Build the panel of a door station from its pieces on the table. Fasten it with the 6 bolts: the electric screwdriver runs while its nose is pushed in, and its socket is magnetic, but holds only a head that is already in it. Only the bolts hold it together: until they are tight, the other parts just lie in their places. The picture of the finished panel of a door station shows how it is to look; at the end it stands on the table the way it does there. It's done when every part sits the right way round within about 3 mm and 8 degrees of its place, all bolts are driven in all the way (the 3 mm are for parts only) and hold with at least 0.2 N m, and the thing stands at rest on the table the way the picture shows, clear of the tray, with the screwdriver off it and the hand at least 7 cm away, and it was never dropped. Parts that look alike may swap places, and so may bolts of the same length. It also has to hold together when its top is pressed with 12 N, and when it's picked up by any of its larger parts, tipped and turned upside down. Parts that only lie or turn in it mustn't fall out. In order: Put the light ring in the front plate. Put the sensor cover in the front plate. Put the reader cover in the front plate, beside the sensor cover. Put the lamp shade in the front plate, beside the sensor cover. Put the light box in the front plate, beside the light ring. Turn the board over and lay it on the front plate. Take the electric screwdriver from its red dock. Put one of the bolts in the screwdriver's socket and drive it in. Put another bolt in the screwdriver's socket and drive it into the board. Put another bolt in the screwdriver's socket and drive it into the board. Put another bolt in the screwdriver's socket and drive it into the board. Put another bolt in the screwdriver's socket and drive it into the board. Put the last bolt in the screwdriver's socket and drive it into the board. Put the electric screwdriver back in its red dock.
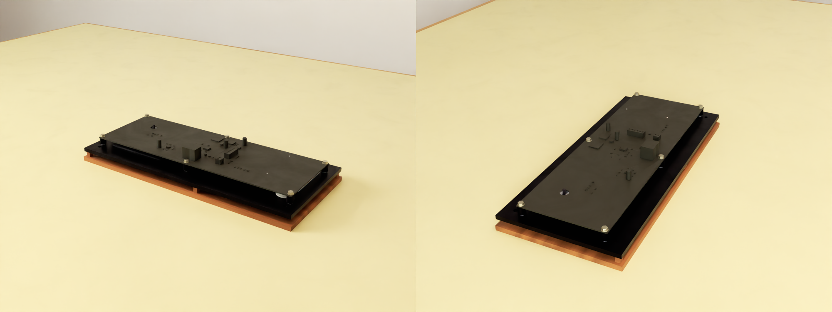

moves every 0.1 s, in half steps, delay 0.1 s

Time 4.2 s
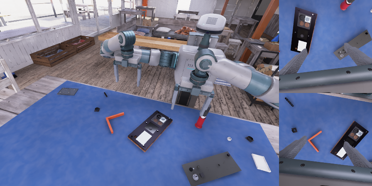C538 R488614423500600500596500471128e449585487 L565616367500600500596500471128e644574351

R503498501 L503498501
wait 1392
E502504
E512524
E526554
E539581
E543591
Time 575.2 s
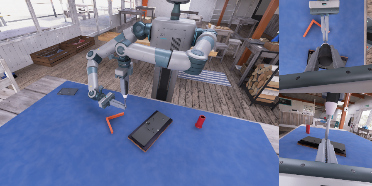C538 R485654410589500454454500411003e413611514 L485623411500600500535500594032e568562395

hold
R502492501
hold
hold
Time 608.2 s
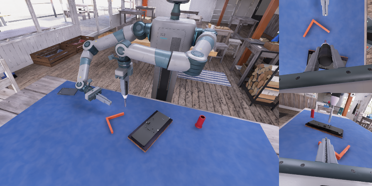C538 R462660423588516456456495410002e408601521 L485623411500600500535500594032e568563395

R583488458496502474500
R572490463497500484500
R566494469498500492500e516530470
R557496474499500496500
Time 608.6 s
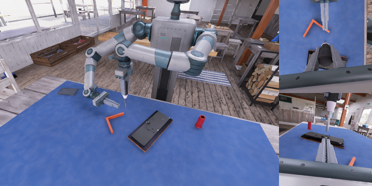C538 R476658415589501455455500411002e413610516 L485623411500600500535500594032e568564395

R546496480
R531496486
hold
R508498498
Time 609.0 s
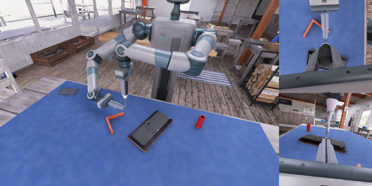C538 R483658412589500455455500411002e414612513 L485623411500600500535500594032e568564395

hold
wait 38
R504498501
R510496497
R515496495
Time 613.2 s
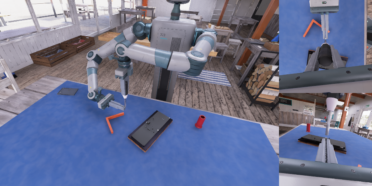C538 R483658411589500455455500411002e414612513 L485623411500600500535500594032e568564395

R517494495
R515494495
R511492496
R508488498
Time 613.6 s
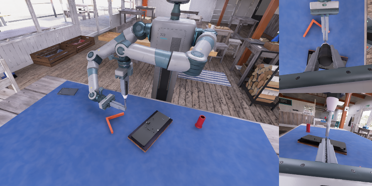C538 R486658410589500455455500411002e414612512 L485623411500600500535500594032e568564395

R506486500
R502486501
R502486501
hold
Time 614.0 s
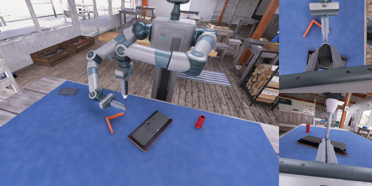C538 R486656410589500455455500411003e414611513 L485623411500600500535500594032e568564395

R502492501499500498509
R502496501
R501502502
R499504502
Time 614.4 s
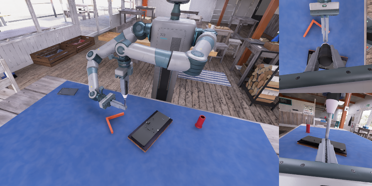C538 R486656410589500455455500411003e414611512 L485623411500600500535500594032e568563395

R497504503
R497500503
R499494502
R501490502
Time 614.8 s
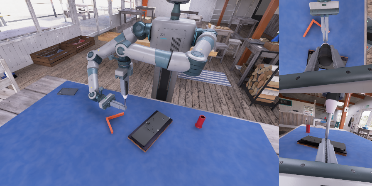C538 R485656410589499455455500411003e414612513 L485623411500600500535500594032e568564395

R502488501
R502488501
R502488501
R504488501
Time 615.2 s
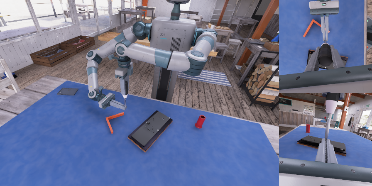C538 R485655410589500455455500411003e413611513 L485623411500600500535500594032e568563395

R504488501
hold
R502490501
R502490501
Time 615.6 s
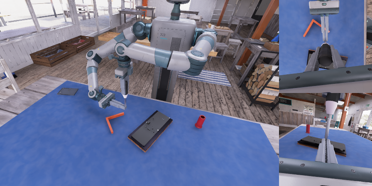C538 R485655410589500455455500411003e413610513 L485622411500600500535500594032e568563395

hold
R502492501
R502492501
hold
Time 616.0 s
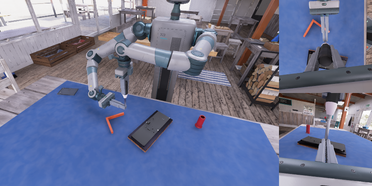C538 R485654410589500455455500411003e413610513 L485622411500600500535500594032e568563395

hold
hold
hold
hold
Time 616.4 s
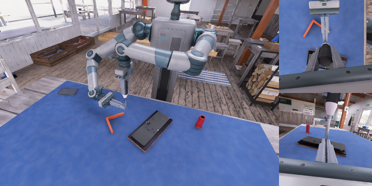C538 R485654410589501455455500411003e413610513 L485622411500600500535500594032e568563395

hold
R502494501
hold
hold
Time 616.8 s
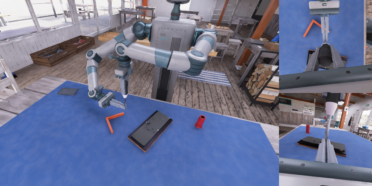C538 R485654410589500455455500411003e413610513 L485622411500600500535500594032e568563395

hold
hold
hold
hold
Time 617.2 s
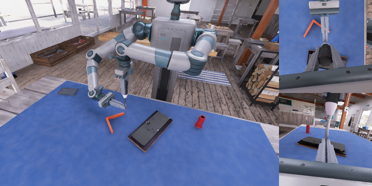C538 R485654410589501455455500411003e413610513 L485622411500600500535500594032e568563395

hold
hold
R502492501
hold
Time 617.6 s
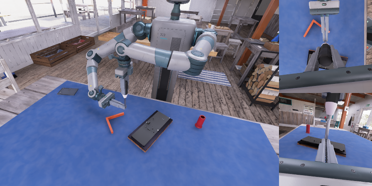C538 R485654410589501455455500411003e413610513 L485622411499600500535500594032e568563395

hold
hold
hold
R502498501
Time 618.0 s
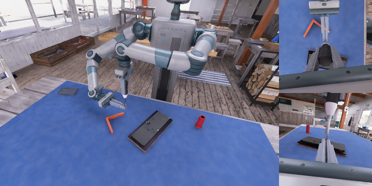C538 R485654410589500455455500411003e413610513 L484622411500600500535500594032e568563395

R502500501
R502504501499500498515
R502502501500500500511
hold
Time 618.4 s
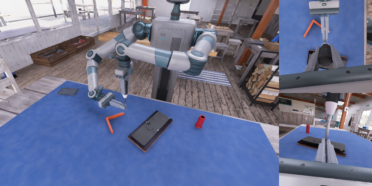C538 R485654410589500455455500411018e413611513 L485623411500600500535501594032e568564395

R503502503
hold
hold
hold
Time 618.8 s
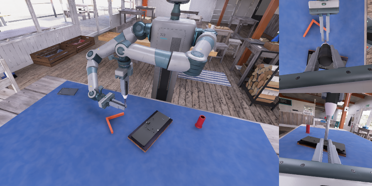C538 R485655410589500455455500411014e413611513 L485623411500600500535500594032e568564395

R501502504
R495506506 L505496496
R483506512 L515500481
R474502516502500499500 L527504458
R468500518508502500500e490480507 L543510430
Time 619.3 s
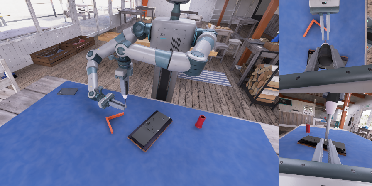C538 R483656411589500455455501411014e413611514 L486623409500600500535500594032e570564394

R467500521520502498500 L555514408
R456502528537502499500 L564518395
R442504537556504498500 L567520390
R420506546572508497500 L568520389
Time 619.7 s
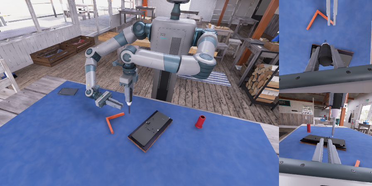C538 R476656415589506454454514412014e409603517 L495627393500600500535500594032e581566389

R406510554586512494500 L568520389
R397510559592518495500 L567520392
R395510561595522496500 L567520392
R394510564593528497500 L566520394
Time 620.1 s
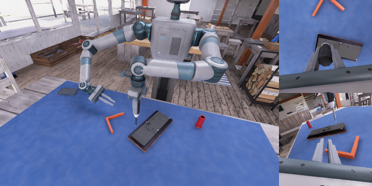C538 R460658424586526455449555434014e404588524 L506631374500600500535500594032e591567385

R392510564593534497500 L561520400
R392510564591540497500 L551526420
R390510563590544500500 L539532442
R390510563586548501500 L522534468
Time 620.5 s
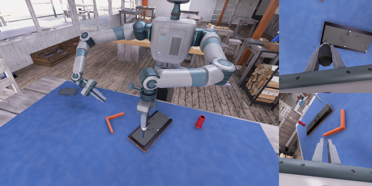C538 R441661435578548459442580484014e401576531 L515636357500600500535500594032e597569384

R390508563584552501500 L510528486
R392508564580556503500 L505516496
R390508563577562506500 L502506501
R390508565574566509500
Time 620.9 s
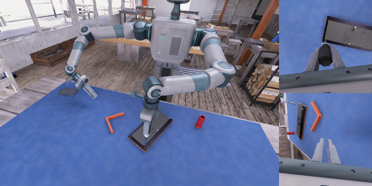C538 R421662446565568466446573542014e401569537 L517641354500600500535500594032e597571384

R390508565572568509500
R388506564568572510500
R387506562562576512500
R387506562559578515500
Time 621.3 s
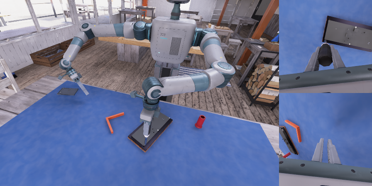C538 R402664456549583475470543585014e401566541 L517641354500600500535500594032e597571384

R388506564553580517500
R388504564550584520500
R388504566546586521500
R390502565541586525500
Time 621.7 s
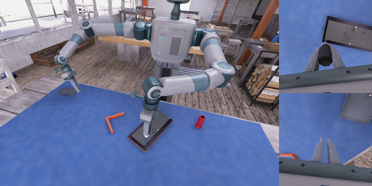C538 R382666467530594484513512598014e402564544 L517641354500600500535500594032e597571384

R393502562535584527500
R402502557529578527500
R415506549522568525500
R431516540517556520500
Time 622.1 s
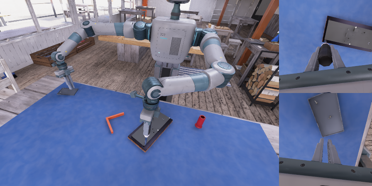C538 R364666478511599494558498581014e402563545 L517641354500600500535500594032e597571384

R449528530511542515500
R469542520507528510500
R483548514504516507500
R494542508
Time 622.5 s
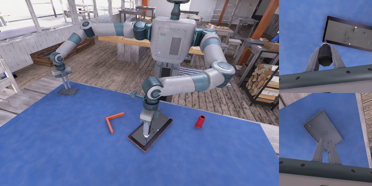C538 R355672482502600500576499565014e401566542 L517641354500600500535500594032e597571384

R499530504
R502516501e497504484
hold
hold
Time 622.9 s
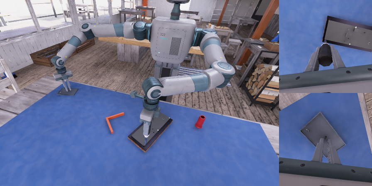C538 R354678483501600501577499564014e401567540 L517641354500600500535500594032e597571384

hold
hold
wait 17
L499498502
L495500504
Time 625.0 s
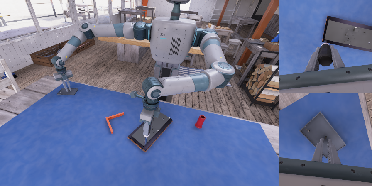C538 R354678483500600500577499564014e401567540 L517641354500600500535500594032e597571384

L493502504
L495504504
L497506503
L501508504
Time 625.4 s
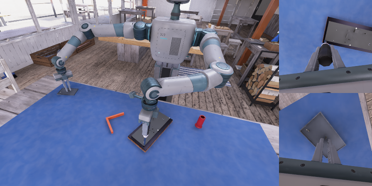C538 R354678483501600500577499564014e401567540 L515642354500600500535500594032e595572385

L501508504
L502506501
L502502501
hold
